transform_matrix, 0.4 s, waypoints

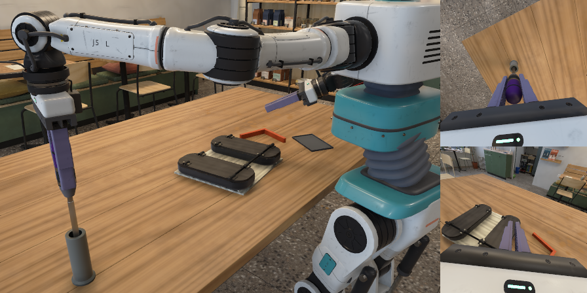R 442 59 179, 63 63 -45, 71 -71 0, 7. L 170 790 242, 0 1 -100, 100 -1 0, 32. Base. Camera -483 880 565, 76 -51 -40, -55 -83 0
right matrix: 0.319 0.708 0.630 0.442 0.319 -0.706 0.632 0.059 0.892 0.000 -0.451 0.179; gripper: 0.007
left matrix: 0.005 1.000 0.002 0.170 1.000 -0.005 0.009 0.790 0.009 0.002 -1.000 0.242; gripper: 0.032
base: 0.000 0.000 0.000

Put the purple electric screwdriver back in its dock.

right gripper: 0.009
left matrix: 0.006 1.000 0.003 0.171 1.000 -0.006 0.010 0.789 0.010 0.003 -1.000 0.195; gripper: 0.000
